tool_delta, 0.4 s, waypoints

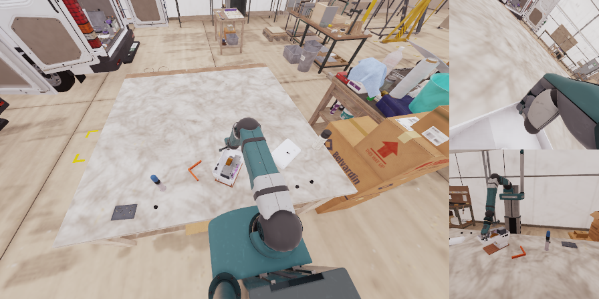R 20 932 704, -1 100 4, -18 -4 98, 0, tips 21 44 80, 17 46 124, 6 44 74. Base. Camera 1083, 0 80 59, 100 0 0

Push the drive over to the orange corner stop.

R525506493499500496500t500500500i499502501m500500500 B500500500
